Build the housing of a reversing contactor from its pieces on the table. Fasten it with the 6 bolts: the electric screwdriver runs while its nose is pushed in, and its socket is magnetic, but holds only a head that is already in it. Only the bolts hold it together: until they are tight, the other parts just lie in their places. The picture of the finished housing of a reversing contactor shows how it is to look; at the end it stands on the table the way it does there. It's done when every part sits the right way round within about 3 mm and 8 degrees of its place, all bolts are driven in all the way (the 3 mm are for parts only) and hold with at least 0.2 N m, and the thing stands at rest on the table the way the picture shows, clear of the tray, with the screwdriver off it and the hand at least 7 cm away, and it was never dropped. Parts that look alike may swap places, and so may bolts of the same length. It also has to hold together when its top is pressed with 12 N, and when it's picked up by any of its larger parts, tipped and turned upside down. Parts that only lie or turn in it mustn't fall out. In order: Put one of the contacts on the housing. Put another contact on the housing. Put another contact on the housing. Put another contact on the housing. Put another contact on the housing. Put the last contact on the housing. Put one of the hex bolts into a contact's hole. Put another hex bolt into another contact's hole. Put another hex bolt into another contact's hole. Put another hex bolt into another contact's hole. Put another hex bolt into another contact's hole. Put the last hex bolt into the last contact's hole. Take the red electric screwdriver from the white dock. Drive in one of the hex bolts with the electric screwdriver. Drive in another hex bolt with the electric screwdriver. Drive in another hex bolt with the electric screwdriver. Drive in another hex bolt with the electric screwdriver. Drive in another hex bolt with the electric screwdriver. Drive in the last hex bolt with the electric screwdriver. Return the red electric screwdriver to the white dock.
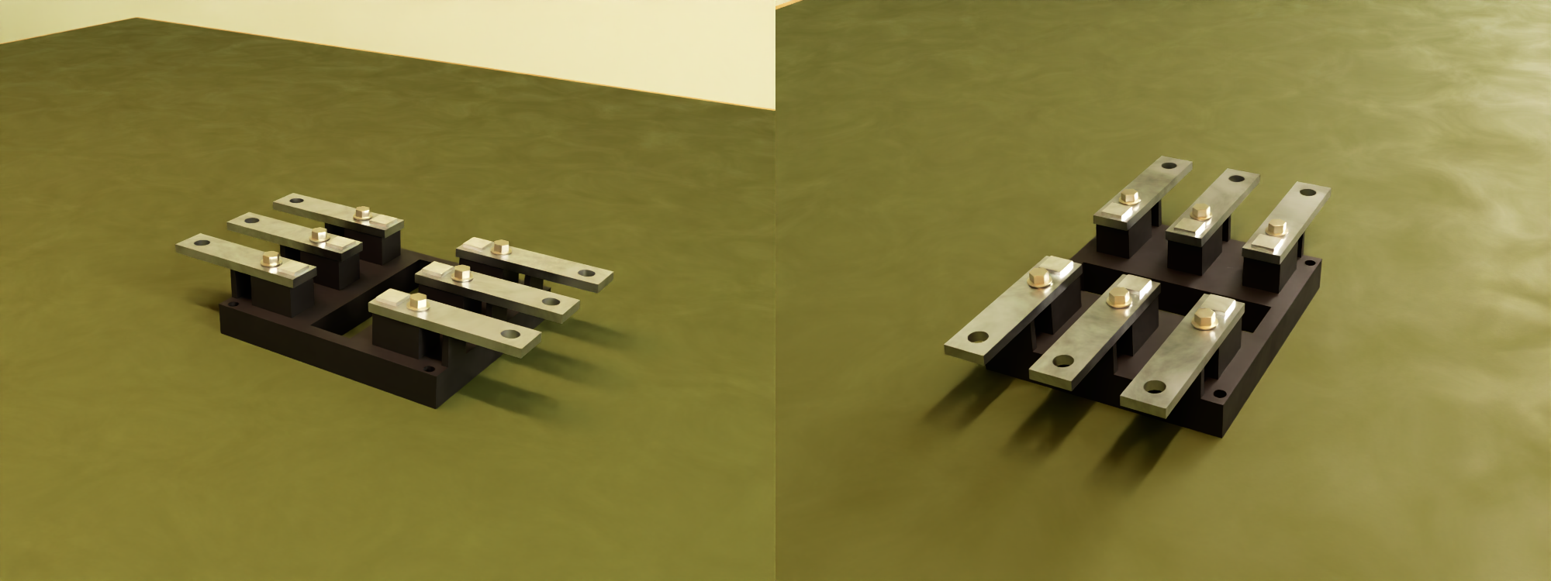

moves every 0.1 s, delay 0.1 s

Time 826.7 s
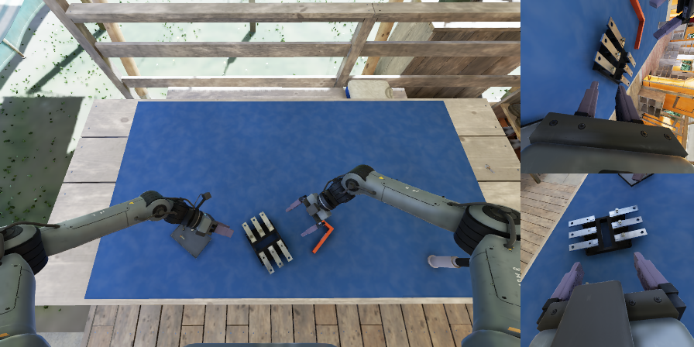C568 R531702279436566461449501586094e612606260 L469705271574563477552424461030e377608249 E500568

L484506502481478518500
L483505502482477517500e495494497
L483506502484476517500
L483506502485475517500
L482506502485474517500
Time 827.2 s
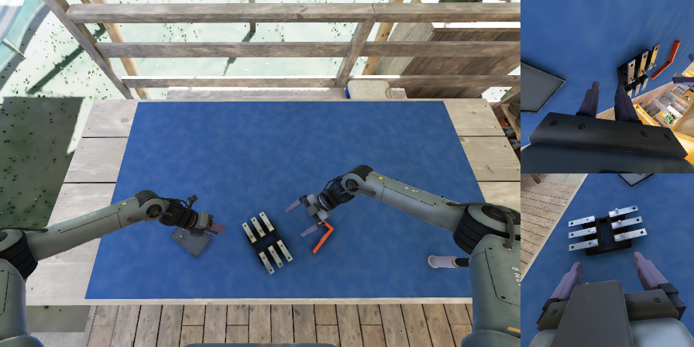C568 R531702279436566461449501586094e612606260 L459709272559579482581443516030e374606246 E500568

L482505502487473516500
L482505503488472515500
L482505502489472515500
L482504502490471515500
L482504502492470514500
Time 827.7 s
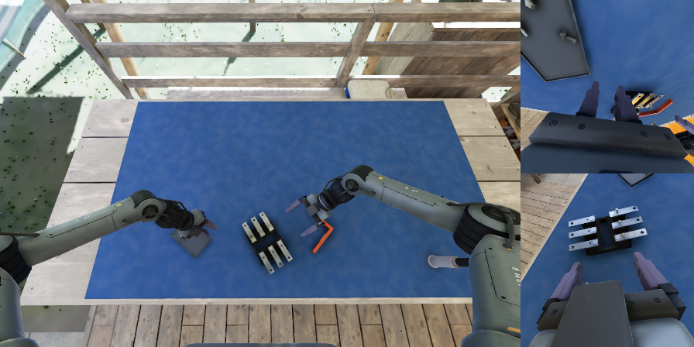C569 R531702279436566461449501586094e612606260 L449712274541591489570476568030e372606244 E500568

L482505503493470513500
L482506504494469513500e501501501
L483505503495469513500
L484505502497469512500
L484505502498469511500
